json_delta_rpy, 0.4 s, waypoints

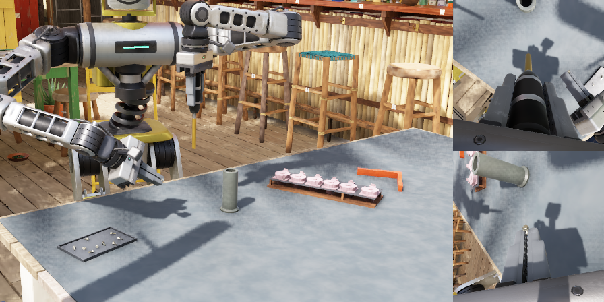R 411 -28 105, -14 80 -59, 62 -39 -68, 2. L 369 82 289, 0 0 -100, 70 -71 0, 30. Base. Camera 1734 -404 589, -88 37 -29, 38 92 2

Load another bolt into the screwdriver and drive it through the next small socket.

{"right": {"position": {"x": -17.1, "y": 34.3, "z": 12.5}, "rotation": {"roll": 12.1, "pitch": -19.2, "yaw": 10.2}, "grip": 0.00}, "left": {"position": {"x": -0.1, "y": 0.0, "z": 0.7}, "grip": 0.00}, "base": {"forward": -0.2, "left": 0.0, "turn_left": 0.0}}
